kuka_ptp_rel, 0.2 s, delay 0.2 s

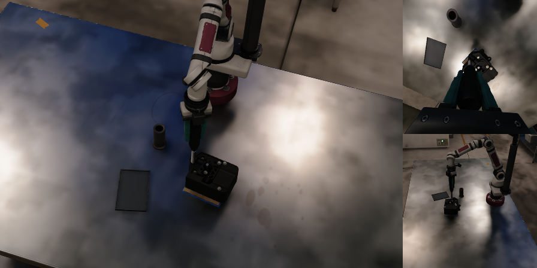R joints -5 19 96 -20 75 -46, 397 39 227, 2 2 -100, -50 87 0, 32. Camera 1371 277 1568, -59 -13 -80, -29 96 5

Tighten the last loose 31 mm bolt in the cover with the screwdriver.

PTP_REL {A1 0.02, A2 0.09, A3 0.12, A4 0.09, A5 -0.25, A6 0.07}
GRIP(1.1)
